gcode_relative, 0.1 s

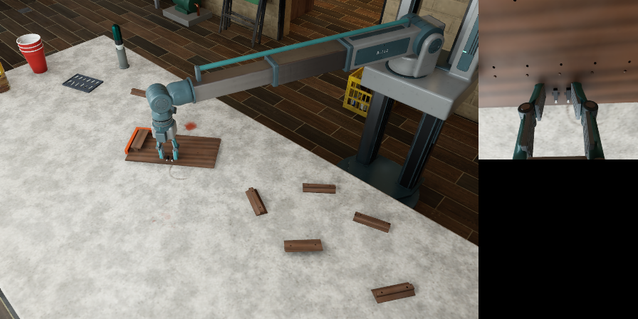R 912 -398 24, -1 0 -100, -59 80 1, 36. Base. Camera 1470 480 936, -53 -51 -68, -69 72 0

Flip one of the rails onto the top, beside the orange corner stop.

G91 G1 X0.0 Y0.0 Z0.0 A0.0 B0.0 C0.0 S36.2
